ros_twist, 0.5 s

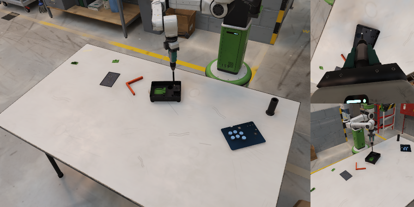R 611 -179 1031, 0 1 -100, 64 77 0, 33. Base. Camera 1645 388 1897, -56 -40 -73, -50 86 -9

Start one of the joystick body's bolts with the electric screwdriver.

twist: {linear: {x: -0.001, y: 0.004, z: -0.008}, angular: {x: 0.00, y: 0.00, z: -0.76}}
gripper: {position: 0.000}
cmd_vel: {linear: {x: 0.000, y: 0.000}, angular: {z: 0.000}}
